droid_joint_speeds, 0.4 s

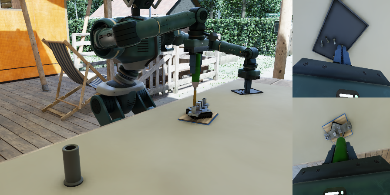R joints 95 28 -80 100 -83 101 73, 437 -84 202, 1 0 -100, 0 -100 0, 31. L joints 58 70 -66 88 -100 83 93, 447 453 15, 0 0 -100, 98 -22 0, 3. Torso joints 303. Base. Camera 1005 -1003 379, -65 71 -26, 74 67 -1

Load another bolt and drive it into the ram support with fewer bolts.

[-0.01, 0.00, -0.01, 0.00, -0.02, -0.01, -0.01, 1.00, 0.00, 0.00, 0.00, 0.00, 0.00, 0.00, 0.00, 1.00, 0.000, 0.000, 0.000, 0.000]
